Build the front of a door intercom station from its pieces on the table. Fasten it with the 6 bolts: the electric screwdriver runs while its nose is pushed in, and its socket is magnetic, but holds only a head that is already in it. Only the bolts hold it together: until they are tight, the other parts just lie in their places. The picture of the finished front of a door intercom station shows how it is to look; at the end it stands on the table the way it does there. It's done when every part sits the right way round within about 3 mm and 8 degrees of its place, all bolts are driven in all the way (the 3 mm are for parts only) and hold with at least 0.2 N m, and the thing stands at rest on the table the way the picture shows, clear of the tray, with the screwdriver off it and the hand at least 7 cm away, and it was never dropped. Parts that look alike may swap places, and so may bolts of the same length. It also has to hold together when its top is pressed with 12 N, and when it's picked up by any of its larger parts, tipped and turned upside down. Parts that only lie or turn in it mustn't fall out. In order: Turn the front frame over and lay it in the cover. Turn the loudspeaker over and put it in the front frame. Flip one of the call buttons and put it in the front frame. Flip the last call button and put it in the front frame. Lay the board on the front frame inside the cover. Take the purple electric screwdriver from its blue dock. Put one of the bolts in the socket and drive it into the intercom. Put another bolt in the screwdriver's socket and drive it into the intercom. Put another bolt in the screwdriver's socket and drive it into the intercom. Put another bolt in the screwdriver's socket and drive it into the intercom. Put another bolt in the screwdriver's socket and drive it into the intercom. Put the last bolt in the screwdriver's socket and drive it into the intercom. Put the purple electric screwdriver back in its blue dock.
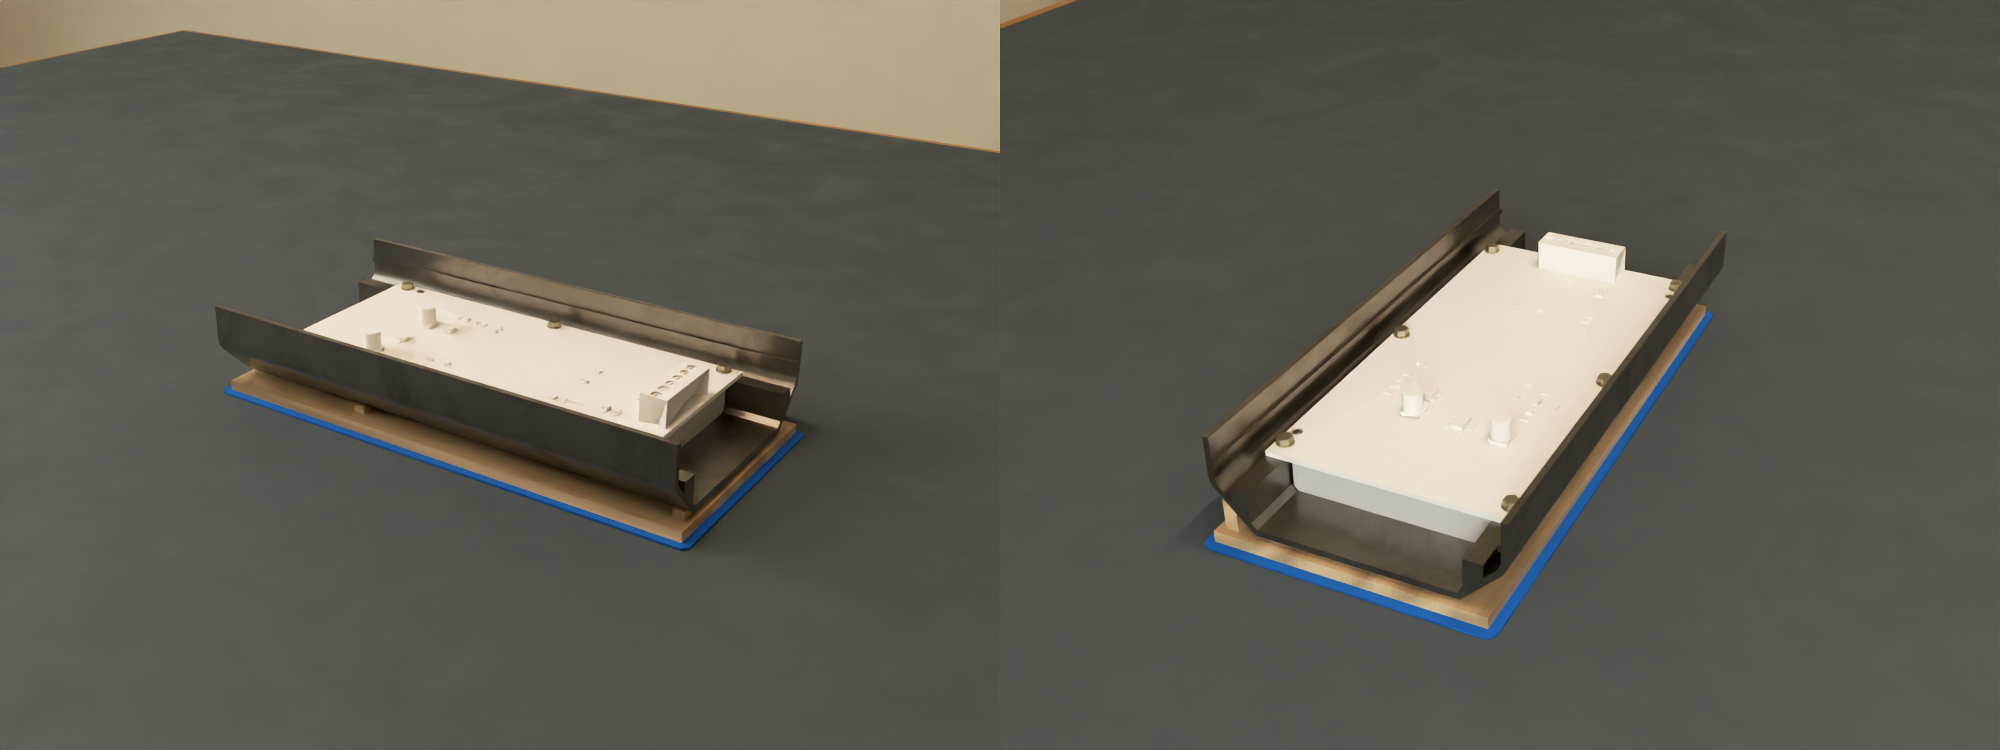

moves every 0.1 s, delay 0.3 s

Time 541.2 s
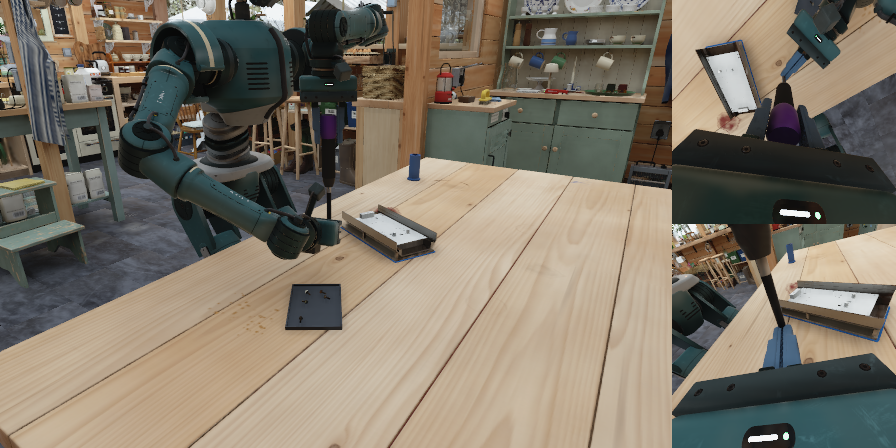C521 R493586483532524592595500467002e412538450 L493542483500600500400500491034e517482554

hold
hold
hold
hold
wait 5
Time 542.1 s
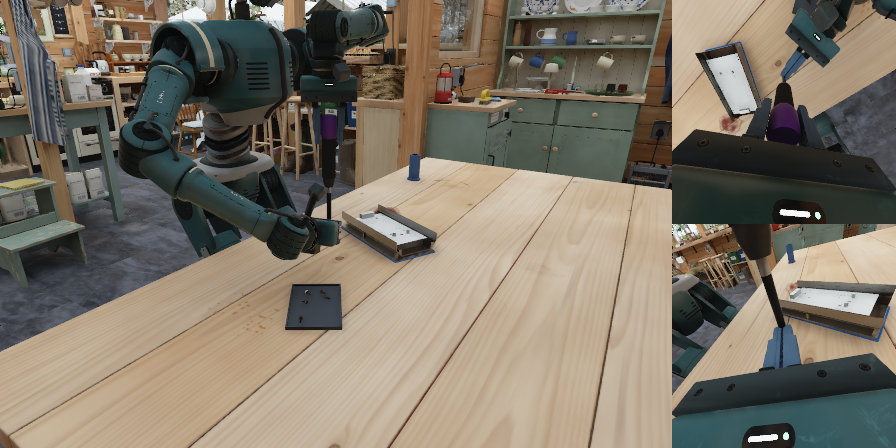C521 R493586483532524592594500467001e412538450 L493542483500600500400500491034e517482554

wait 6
L500500500500501500500
hold
hold
hold
hold
L500499500
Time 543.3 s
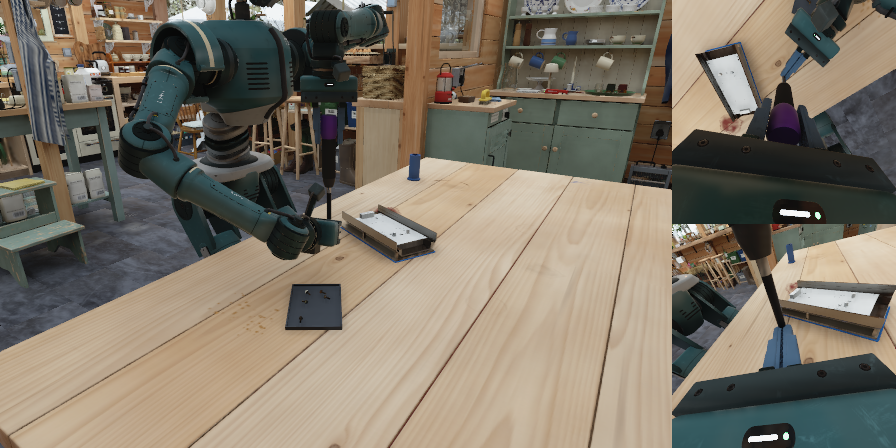C521 R493586483532524592594500467001e412538450 L493542483499600500400500492034e517482554

L500498500
L500498500500494500500
L500498500500481500500
L500498500500471500500
L500499500500467499500
L500499500500472499500
L500499500500485500500
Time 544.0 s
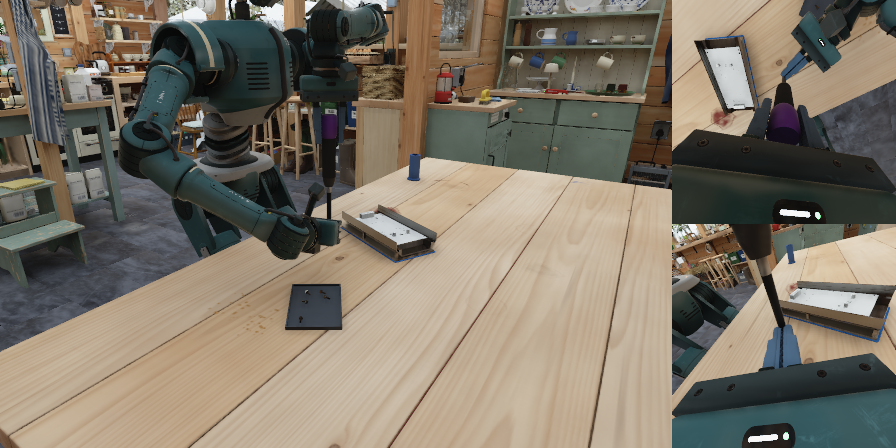C521 R493586483532523592595500467002e412538450 L494542483499600500404500473034e517482554

L500500500
hold
hold
hold
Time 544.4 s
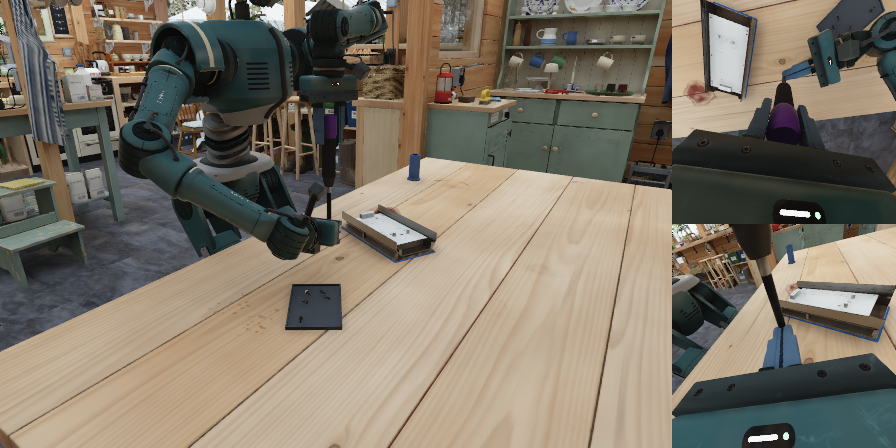C521 R493586483532523592594500467002e412538450 L494542483500600500417500444034e517481554

L500500501
hold
hold
hold
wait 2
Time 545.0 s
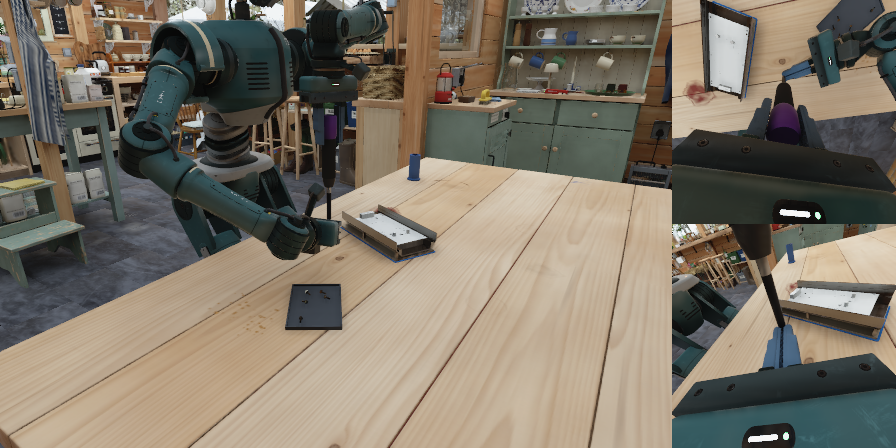C521 R493586483532524592594500467002e412538450 L494542484500600500417500444034e517481555

R500499500500500499514
R500500500500500499512
hold
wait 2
L499497500
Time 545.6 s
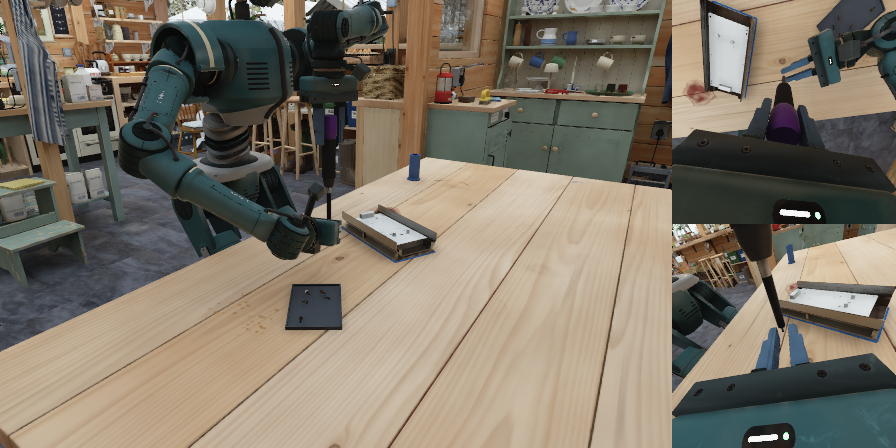C521 R493586483532523592594499467014e412538450 L494542484500600500417500444034e517481555

L499495499
L501491500
R499500500 L505488501500501500500
R498499497 L512489502500503500500
R497498492499499500500 L521492503500506500500
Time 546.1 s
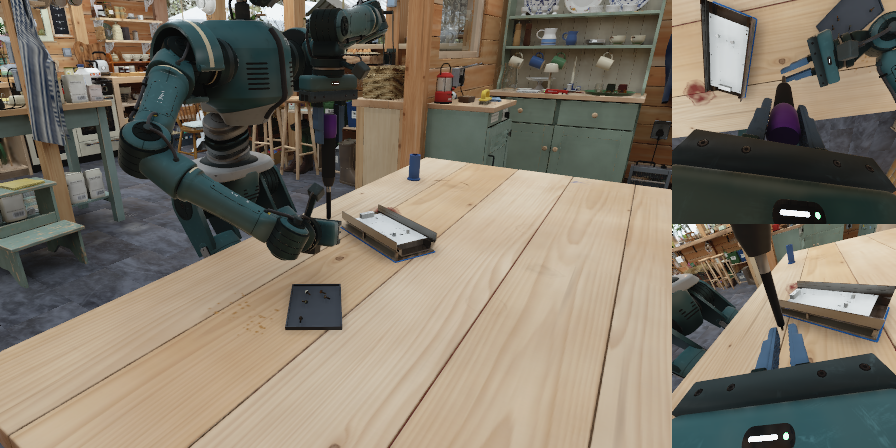C521 R493586483532523592595500467014e412538450 L493541483500600500417500444034e517480554

R496499486495497499500 L531496506499508500500
R494500482491494498503 L540501509499511500500
R494502480487491497500 L545505511499512500500e521503517
R494505479482487496493 L548507512500513500500
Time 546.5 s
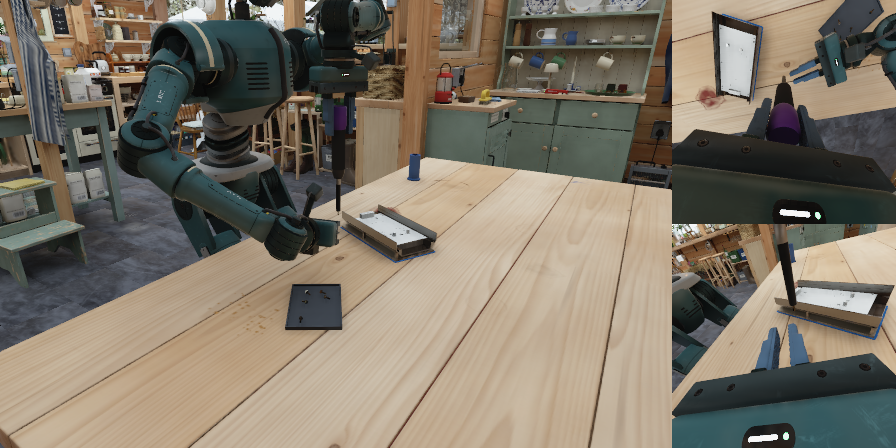C521 R492586481531525592595499468014e412538450 L500537485500600500414500450034e518479556

R494506477478485495500 L549508513500513500500
R494507476476484495500 L549509513500513500500
R494507475475483494500 L548509512500513500500
R495507475475482494500 L545510511500513500500
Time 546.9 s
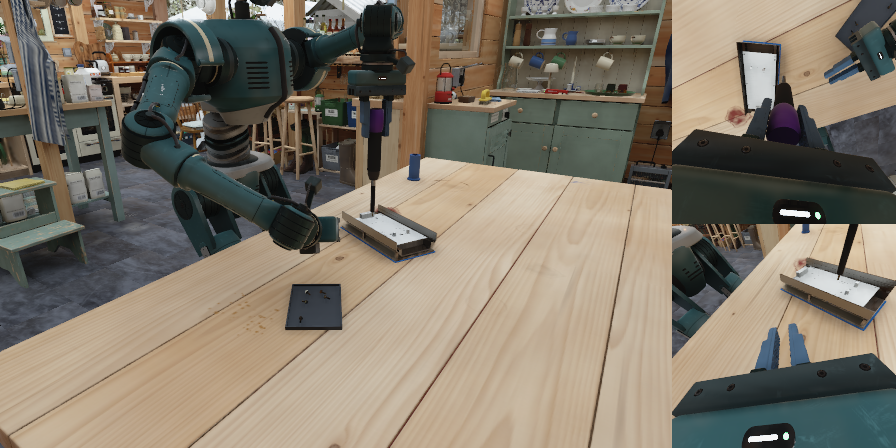C521 R490587472518544588598488485010e415533448 L520540490499600499406499467034e527481564

R496507475475483495500 L539511509500511499500
R496506475476483495500 L529511506500508499500
R496505474476483494500 L519512504500505499500
R497505473475483494500 L510511502500503500500
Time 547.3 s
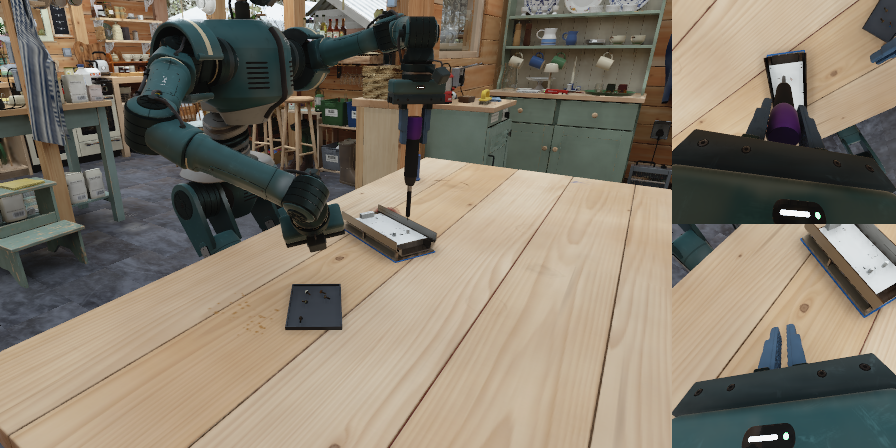C521 R488590461503573569596479517010e418527446 L541545495499600499401499486034e534486569

R498504472475483494500 L504509502
R498503473476483495500 L501506501
R498504476478485495500 L499503500
R500507480482488495500
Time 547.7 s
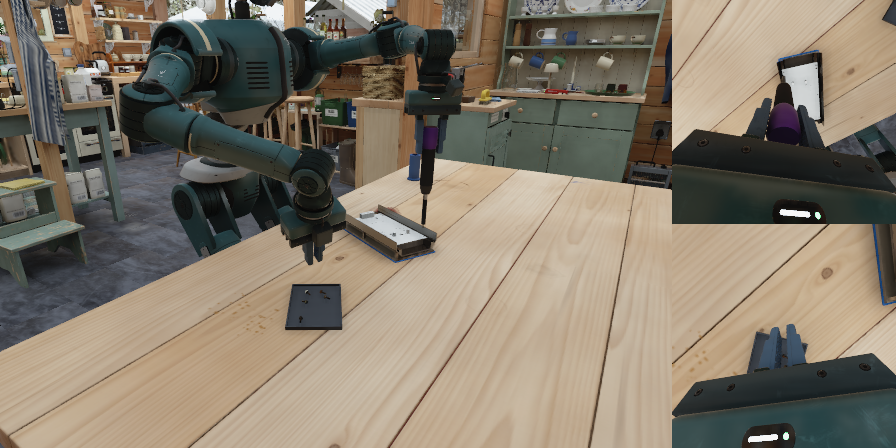C521 R486592450497593537586484549010e418521444 L548550497500600500400500493034e536490571

R500510484486491497500
R500511490491493498500 L500499500
R500510496495496499500
R500507499e502499500
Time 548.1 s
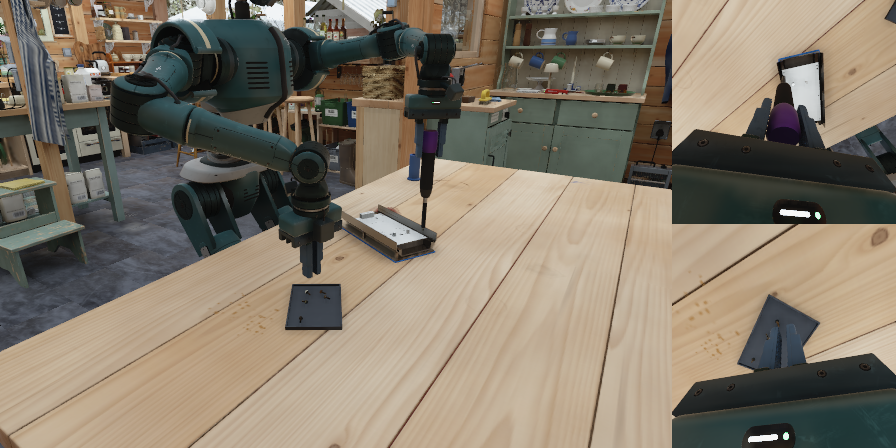C521 R486595440499600507573496569010e415518443 L548552497500600499400500493034e536491571

R500505500
hold
hold
hold
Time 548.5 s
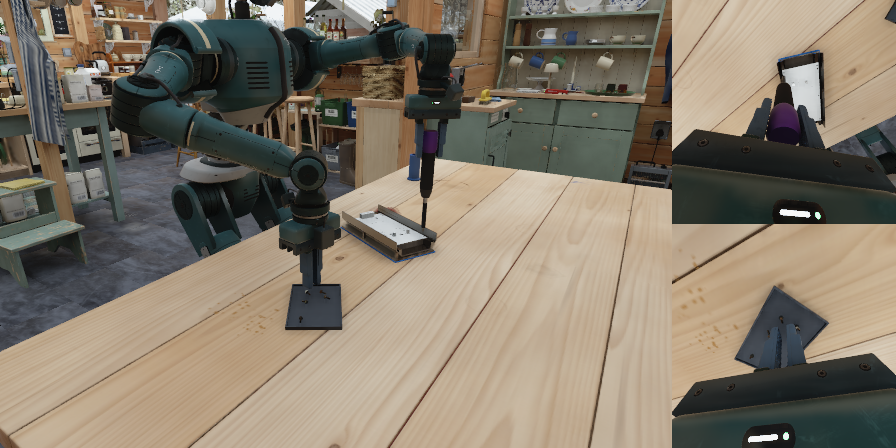C521 R486599438500600500569500572010e416519444 L548552497500600500400500493034e536491571

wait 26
R499502500 L500499499
R499504500500501500500 L501500498
R500506499 L500501497
R500508499500501500500 L500502497
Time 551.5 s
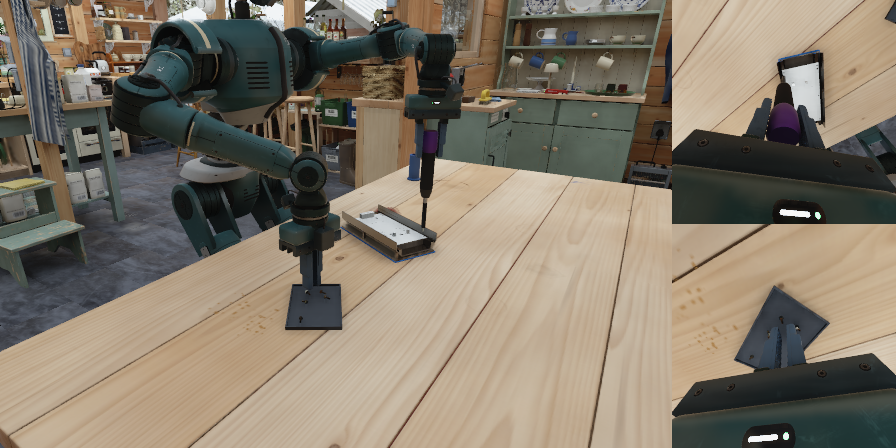C521 R486599438501600500569500572010e416518444 L548552497500600500400500493034e536491571

R500508500 L501503497
R500506500500501500500 L501503498
R499505500 L500502499
R499504500
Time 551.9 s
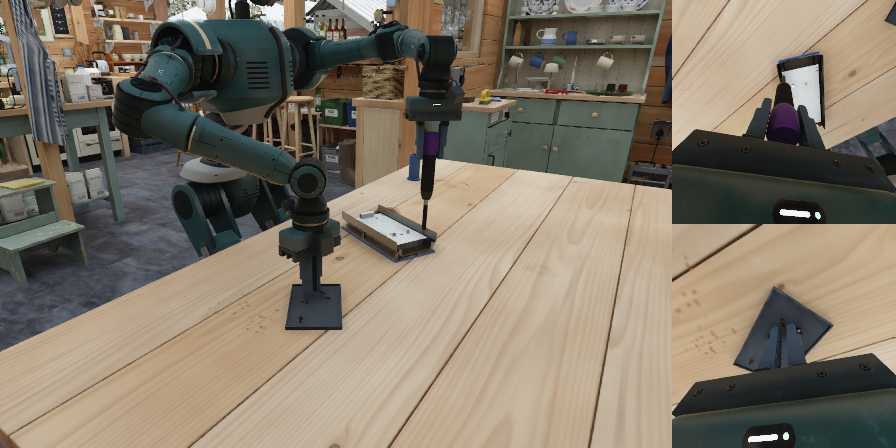C521 R486602438500600500570500571010e416520444 L549553495500600500400500493034e535492569

R500503500 L500500500
R500502500
hold
R499501500500500500491
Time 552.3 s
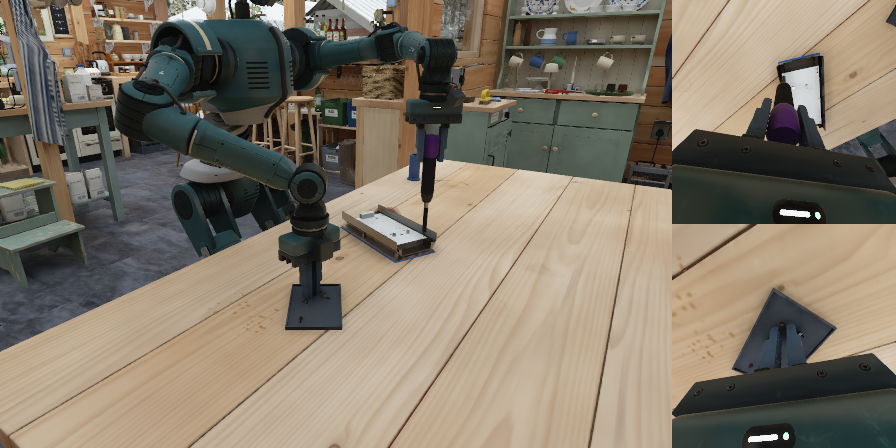C521 R485604438500600500571500571010e417521444 L549554495500600500400500493034e535493569

hold
L500500500
hold
hold
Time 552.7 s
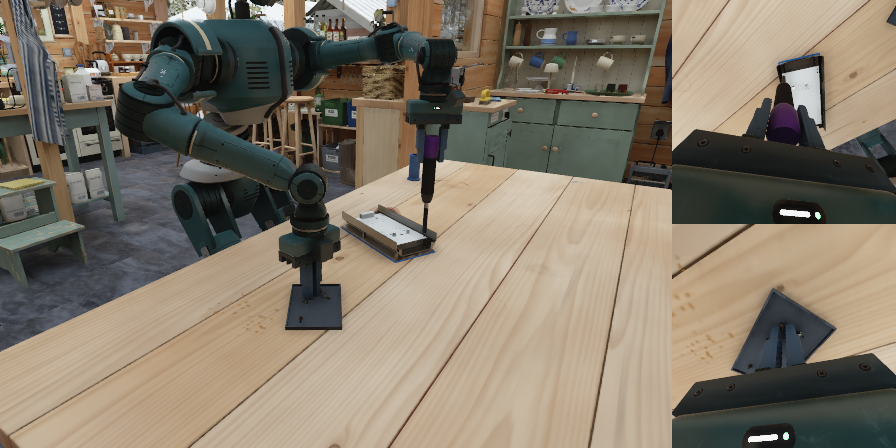C521 R485604438500600500571499571003e417521444 L549555495500600500400500493034e535493569

hold
L499499499
L499499500
hold
L500500501
L500500500
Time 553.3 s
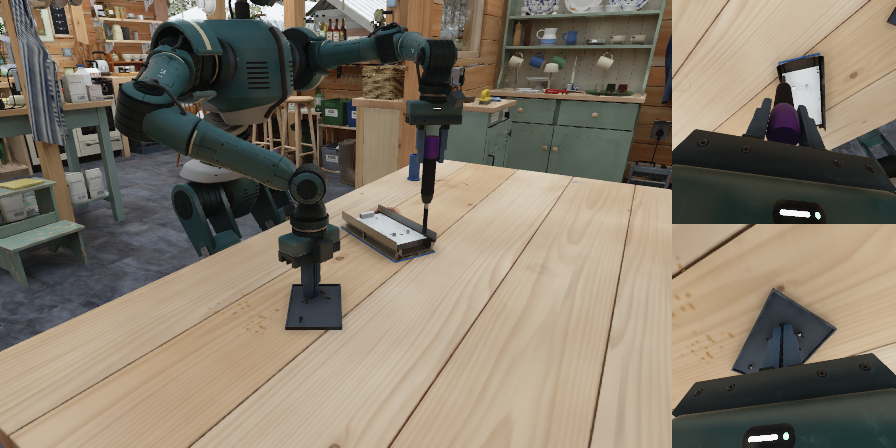C521 R485604438500600500571499571002e417521444 L549555495500600499400500493034e535493568

L500501500
R500501500
hold
L500502500
hold
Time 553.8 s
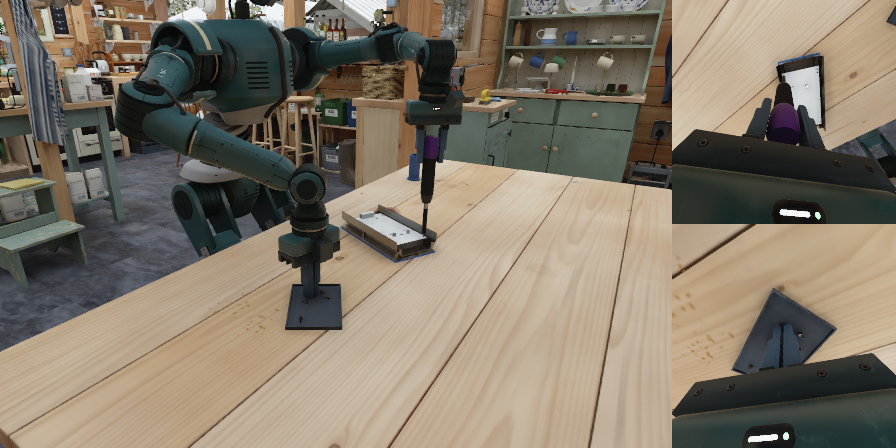C521 R485604438500600500571500571002e417521444 L549555495500600499400500493034e535493569

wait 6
R500499500 L500501500
R500496500
R501492502501501500500 L501500500
R502489504503502500500 L501499500
R502487509507504501500 L500498500
R502487515512508503500
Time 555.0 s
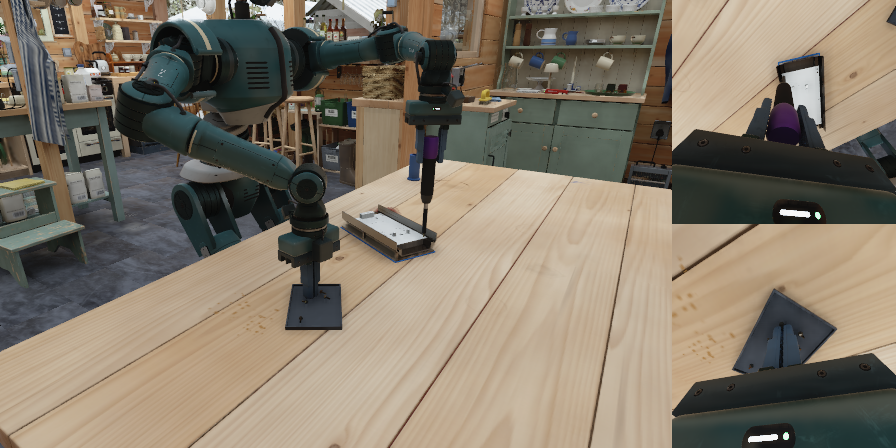C521 R485604438500600500571500571002e417521444 L549555495500600499400500493034e535493569

R502489521516511504500
R503492526520514504500 L500499500
R503494529522515505500
R503494530523516505500
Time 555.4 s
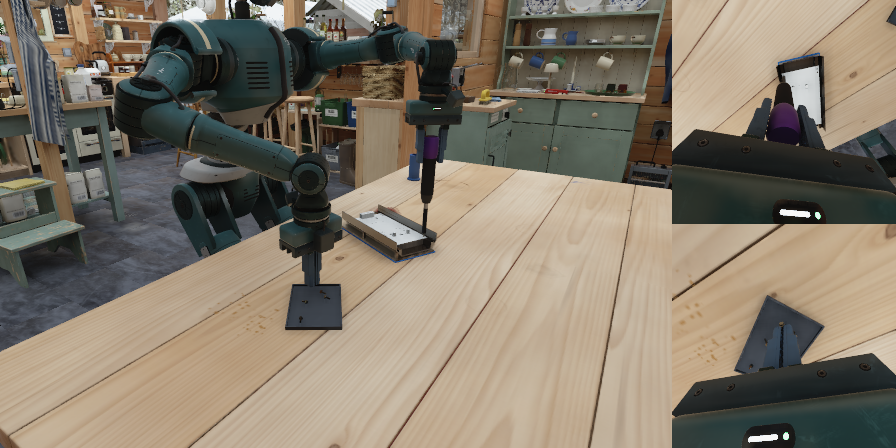C521 R486598442498599511576494565002e417519444 L549555495500600500400500493034e535493569

R503494529524516505500 L500500500
R504493528524516505500
R504492527524516505500
R504491527524516505500 L499500501
